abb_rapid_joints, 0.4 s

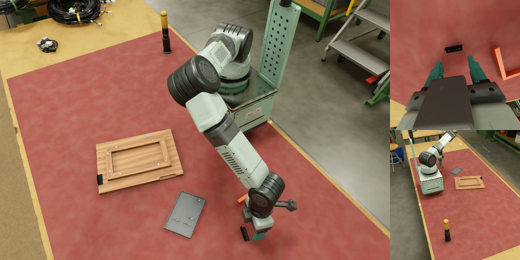R joints -33 70 48 95 111 -49 -50, 218 435 814, 1 0 -100, -31 -95 -1, 62. Camera 551 655 1690, -33 -57 -76, -86 51 -1
MoveAbsJ [-33.1,70.1,47.9,95.1,111.5,-48.7,-49.6], vmax, fine, tool0;
g_MoveTo 61.9;

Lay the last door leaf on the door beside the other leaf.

MoveAbsJ [-32.8,70.4,48.0,94.8,111.8,-49.0,-50.3], vmax, fine, tool0;
g_MoveTo 58.9;
